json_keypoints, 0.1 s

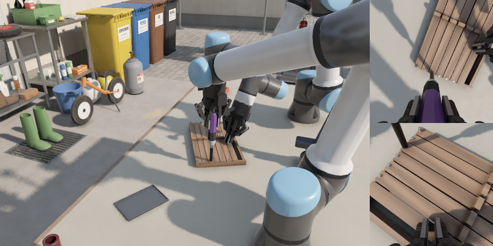R 323 -18 813, 22 38 -90, 87 -50 0, 9. L 351 129 953, 3 -1 -100, -67 -75 -1, 29. Camera 72 1046 1454, 34 -82 -47, -93 -38 -2
{"right": {"points": [296.1, -63.0, 920.7, 310.4, -10.4, 812.9, 335.2, -24.7, 813.0]}, "left": {"points": [348.2, 129.8, 1073.1, 335.2, 111.1, 952.8, 367.5, 147.3, 953.5]}}

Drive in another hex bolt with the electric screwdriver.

{"right": {"points": [295.8, -62.3, 912.2, 309.0, -10.0, 804.0, 334.6, -24.8, 804.0]}, "left": {"points": [347.9, 129.7, 1071.8, 338.3, 114.8, 951.6, 363.9, 143.4, 952.2]}}
